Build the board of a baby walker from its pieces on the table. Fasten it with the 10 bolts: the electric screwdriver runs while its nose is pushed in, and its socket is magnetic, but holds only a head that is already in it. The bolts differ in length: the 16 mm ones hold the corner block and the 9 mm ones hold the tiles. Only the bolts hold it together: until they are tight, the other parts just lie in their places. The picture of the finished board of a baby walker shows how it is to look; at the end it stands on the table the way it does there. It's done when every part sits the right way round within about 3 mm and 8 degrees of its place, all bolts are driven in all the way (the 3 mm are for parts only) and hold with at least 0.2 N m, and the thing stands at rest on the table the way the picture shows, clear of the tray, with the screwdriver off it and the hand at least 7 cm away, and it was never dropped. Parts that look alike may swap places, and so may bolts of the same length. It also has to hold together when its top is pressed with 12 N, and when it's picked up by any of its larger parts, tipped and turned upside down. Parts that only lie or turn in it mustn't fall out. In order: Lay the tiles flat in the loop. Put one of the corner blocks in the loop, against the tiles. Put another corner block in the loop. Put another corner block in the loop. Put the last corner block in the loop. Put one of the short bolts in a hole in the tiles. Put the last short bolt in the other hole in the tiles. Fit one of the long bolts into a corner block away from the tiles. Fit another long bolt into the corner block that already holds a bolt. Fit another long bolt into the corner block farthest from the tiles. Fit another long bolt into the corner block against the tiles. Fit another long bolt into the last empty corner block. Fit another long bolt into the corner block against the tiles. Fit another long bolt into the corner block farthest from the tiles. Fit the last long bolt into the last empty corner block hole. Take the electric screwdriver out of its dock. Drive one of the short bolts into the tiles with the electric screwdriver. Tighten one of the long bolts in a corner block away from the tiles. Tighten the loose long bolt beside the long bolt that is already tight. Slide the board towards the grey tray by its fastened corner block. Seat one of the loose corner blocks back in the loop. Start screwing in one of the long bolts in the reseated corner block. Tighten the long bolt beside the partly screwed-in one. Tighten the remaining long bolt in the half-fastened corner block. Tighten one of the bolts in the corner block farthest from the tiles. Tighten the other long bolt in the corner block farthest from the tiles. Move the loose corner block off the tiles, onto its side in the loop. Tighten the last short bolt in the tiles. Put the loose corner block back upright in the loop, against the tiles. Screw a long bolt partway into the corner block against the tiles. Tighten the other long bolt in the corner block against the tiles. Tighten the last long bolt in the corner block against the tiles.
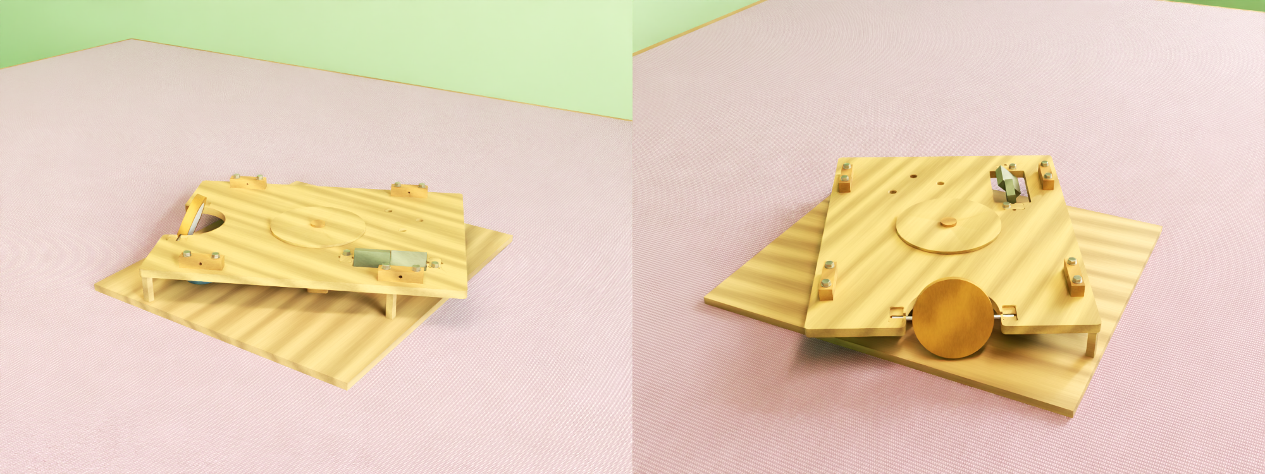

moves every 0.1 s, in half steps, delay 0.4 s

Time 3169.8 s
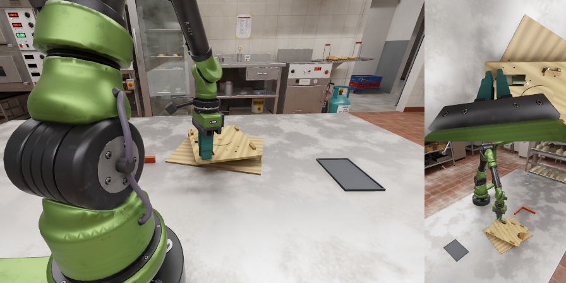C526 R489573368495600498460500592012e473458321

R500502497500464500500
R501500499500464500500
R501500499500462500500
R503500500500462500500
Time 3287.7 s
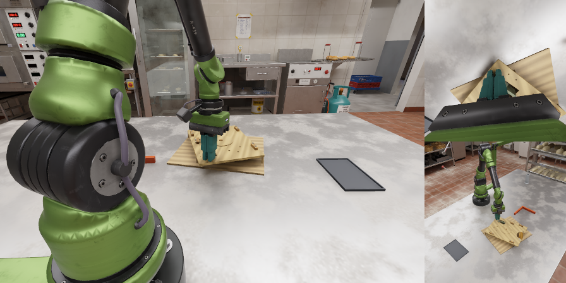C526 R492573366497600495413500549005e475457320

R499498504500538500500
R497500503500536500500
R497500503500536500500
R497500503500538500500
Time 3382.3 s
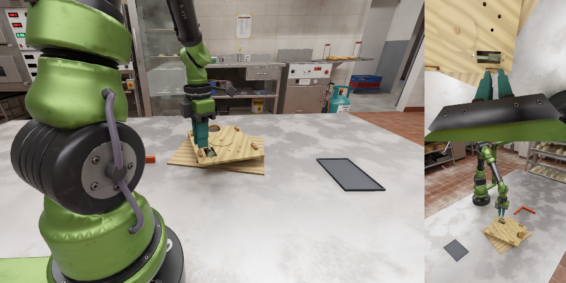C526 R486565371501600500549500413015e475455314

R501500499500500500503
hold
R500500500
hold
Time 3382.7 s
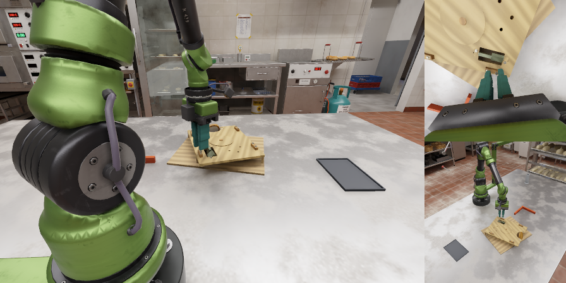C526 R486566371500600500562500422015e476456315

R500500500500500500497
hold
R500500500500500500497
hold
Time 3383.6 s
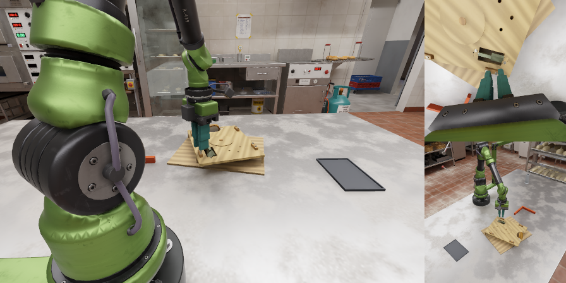C526 R486566371500600500563500422015e476456315

hold
hold
R500500500500500500497
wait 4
R503502500
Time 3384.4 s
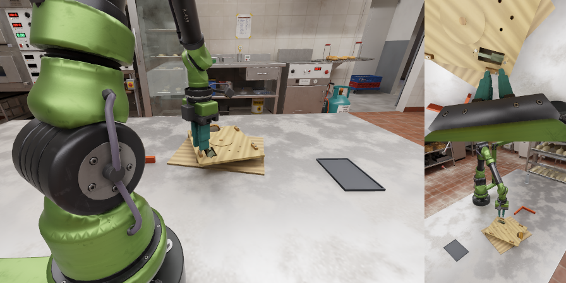C526 R486566371500600500563500422018e476456315

hold
R503502500
R503502500500500500503
hold
R500500500
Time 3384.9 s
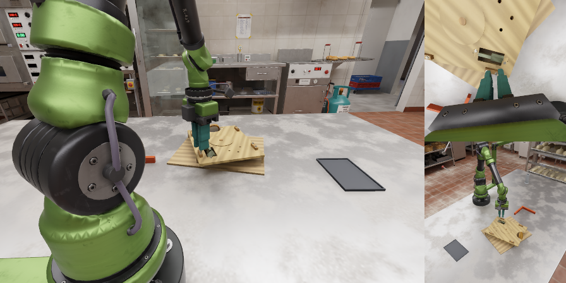C526 R487566371500600500563500422015e476456315

hold
R500500500500500500503
R500500500500500500497
hold
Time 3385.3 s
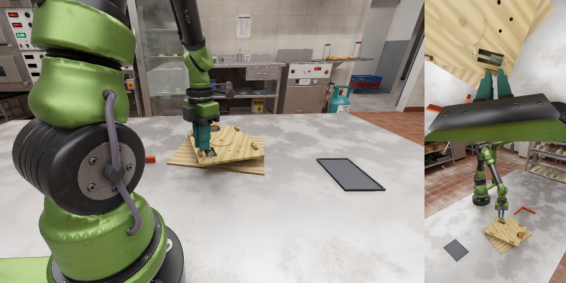C526 R487567371500600500563500422015e477456315

hold
hold
hold
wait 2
R499502501
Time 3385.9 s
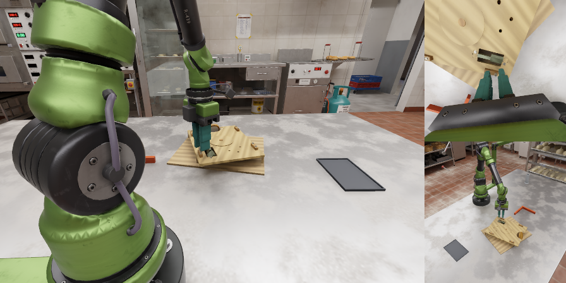C526 R487567371500600500563500422018e477456315

R499504501500500500503
R501506501
R503508500
R501508501500500500497
R500508500
R500506500
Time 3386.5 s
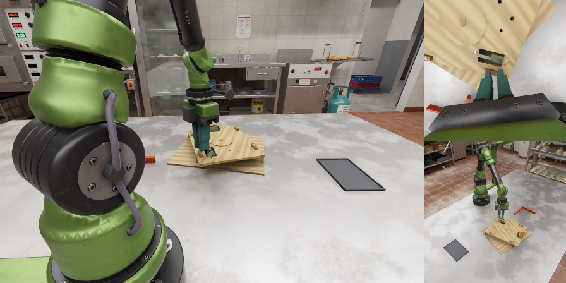C526 R487567371500600500563500422016e477456315

hold
R500500500
hold
hold
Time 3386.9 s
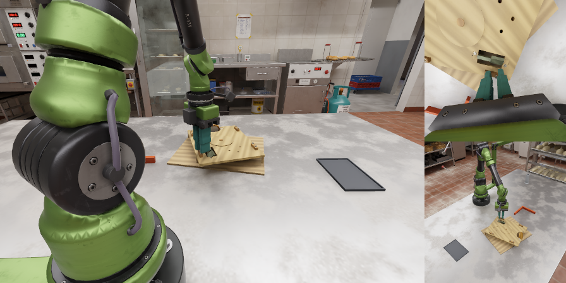C526 R487569371500600500563500422015e477457316

R500500500500500500503
R500500500500500500503
R500500500500500500503
R499500499500500500503
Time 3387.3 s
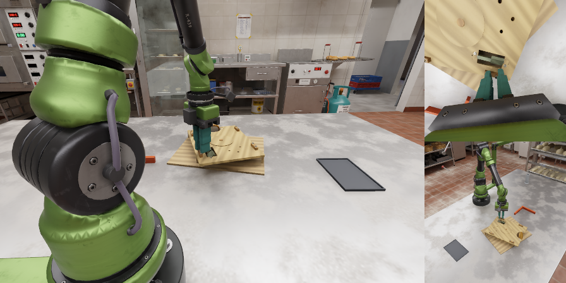C526 R487569371500600500563500422015e477457316

R500502497500500500497
R500504497
R501504499499500499497
hold
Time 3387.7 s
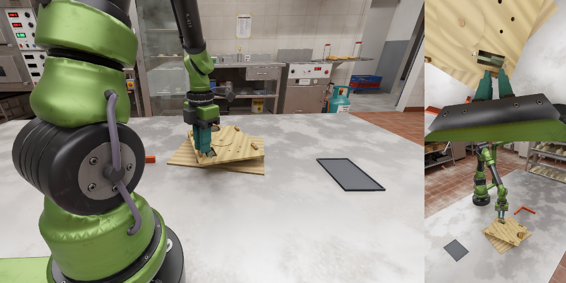C526 R487569371500600500563500422018e477457316

hold
hold
hold
hold
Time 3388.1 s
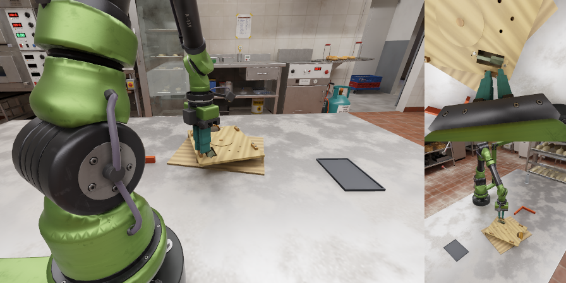C526 R487569371501600500563500422015e477457316

R499504499500500500503
R499504499500500500503
R499504499499500501503
R500504500499500501503
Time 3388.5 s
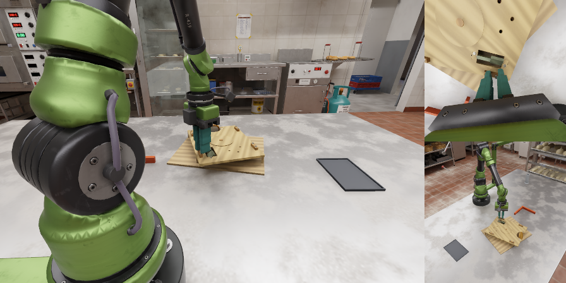C526 R487569371501600500563499422015e477457316

R500500500500500500497
hold
R500500500500500500497
hold
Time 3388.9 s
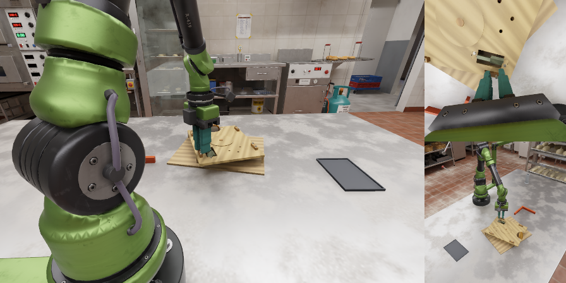C526 R487569371500600500563500422017e477457316

hold
hold
hold
R499502501
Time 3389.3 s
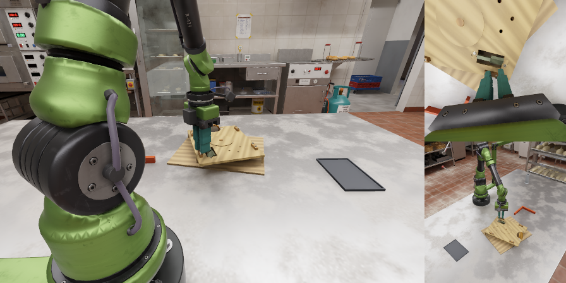C526 R487569371500600500563500422015e477457316

R499504501500500500503
R499506499499500499503
R499506499499500499503
R500500500500500500497
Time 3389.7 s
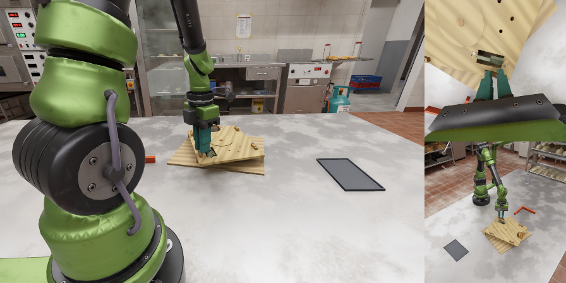C526 R487569371500600500563500422015e477457316

hold
hold
hold
hold
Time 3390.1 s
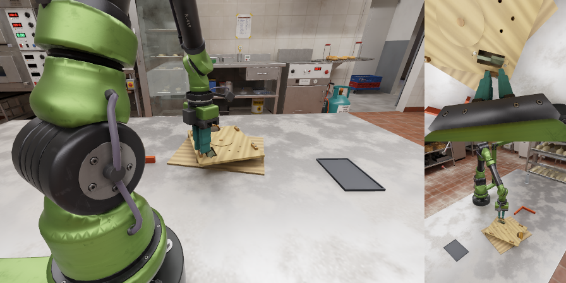C526 R487569371501600500563500422018e477457316

hold
R500500500500500500503
R500500500500500500503
R500500500500500500503
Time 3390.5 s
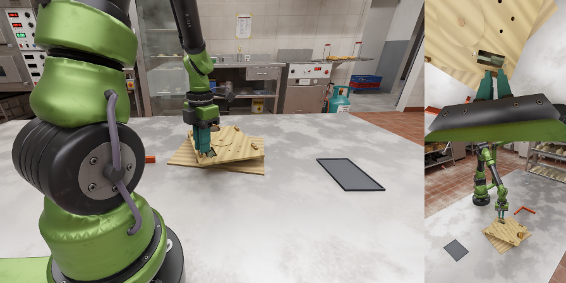C526 R487569371500600500563500422014e477457316

R500498500500500500497
R499494499
R499492499500500500497
R499492499
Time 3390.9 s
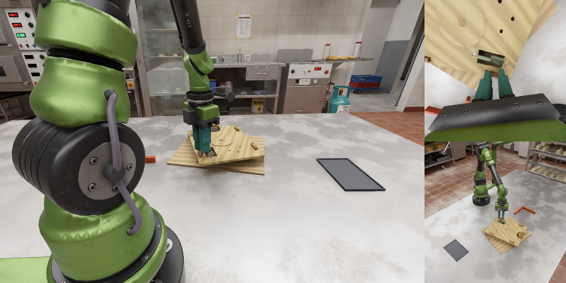C526 R487569371500600500563500422017e477457316

R500492500
R501494499
R501496499
hold
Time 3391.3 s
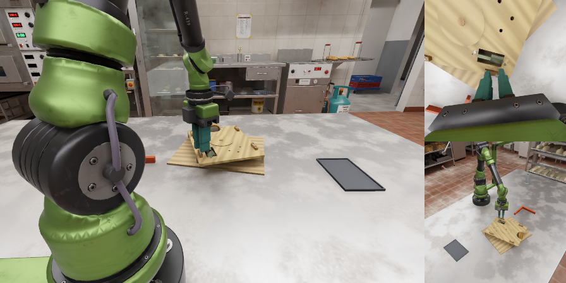C526 R487567371500600500563500422014e477456316

hold
R500500500500500500503
R500500500500500500503
R500500500500500500503
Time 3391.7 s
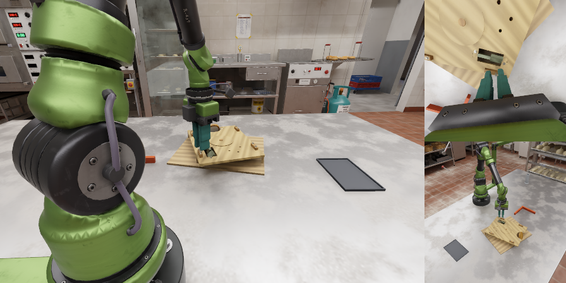C526 R487566370500600500563500422014e476456315

R500500500500500500503
R500500500500500500497
hold
hold
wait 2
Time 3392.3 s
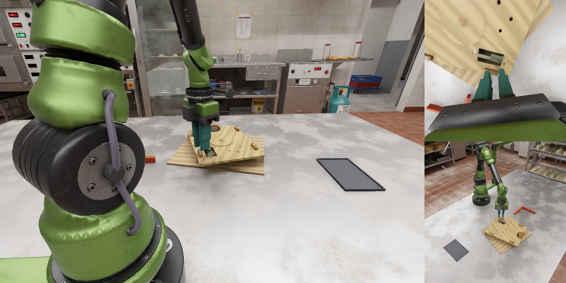C526 R487566370500600500563500422018e476456315

hold
hold
R500500500500500500503
hold
hold
R500500500500500500496
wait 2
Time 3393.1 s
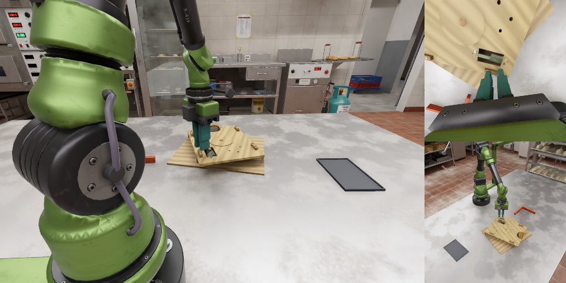C526 R487566370500600500563500422014e476456315

R500500500500500500507
hold
hold
hold
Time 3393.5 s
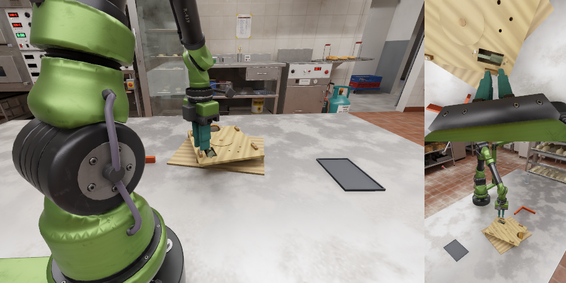C526 R487566370500600500563500422013e476456315

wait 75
R501500501500504500503
R501500501500510500500
R500502500500518500500
R501502499500526500496
R501504499500530500500
R501504499500532500500
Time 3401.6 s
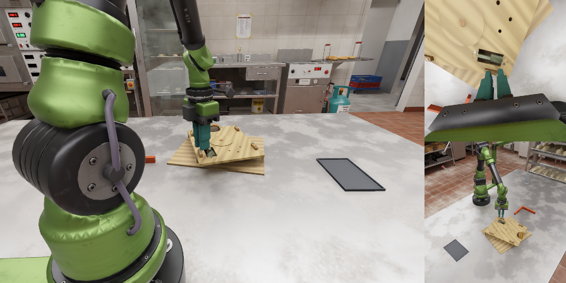C526 R487566371500600500561500421014e476456315

R500504497499528501506
R500502497500522500500
R501502499500514500500
hold
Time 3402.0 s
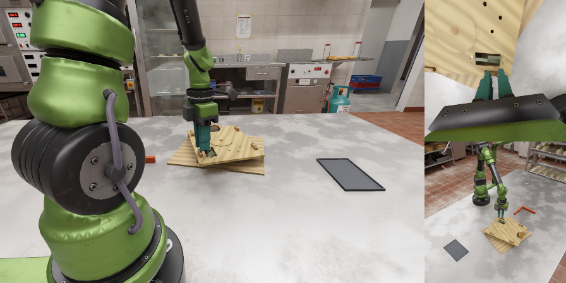C526 R487567370500600500548500412017e476456315

R500500500
hold
hold
hold
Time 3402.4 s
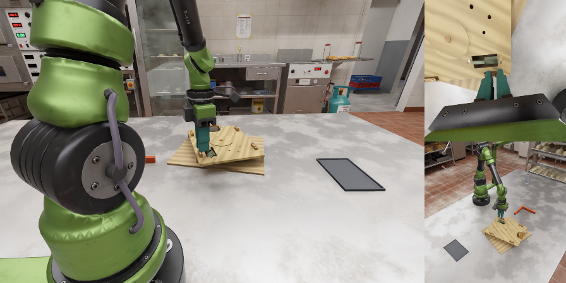C526 R488567370500600500532500405013e476456315

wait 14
R500502500
R500504500
R500506500
R500506500
R500506500
R500504500
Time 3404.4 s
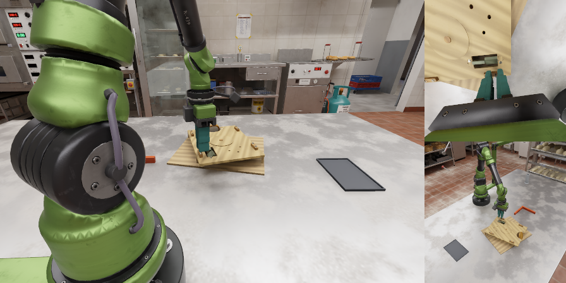C526 R488568370500600500532500405013e476456315

R500504500
hold
R501502501
hold
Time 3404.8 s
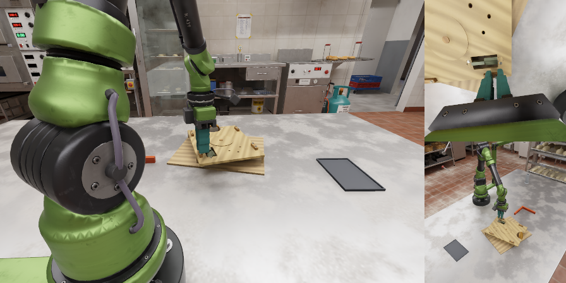C526 R488569370500600500532500405013e476456316

hold
hold
hold
R497498500
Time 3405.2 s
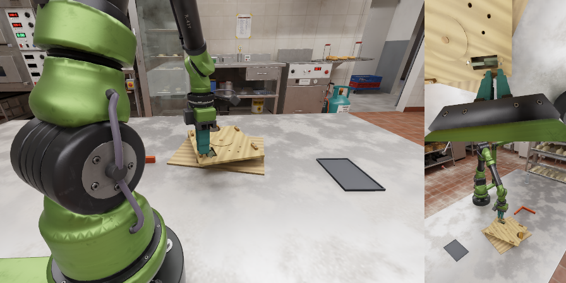C526 R488569370500600500532500405013e476457317

hold
hold
R499500499
hold
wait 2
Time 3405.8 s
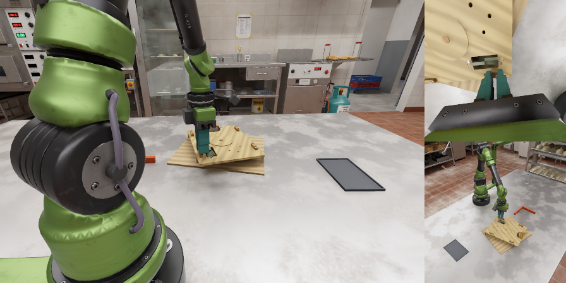C526 R487569370500600500532500405013e476457317

hold
hold
R500502500
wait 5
R501500501500500500497
hold
hold
R500500500500500500507
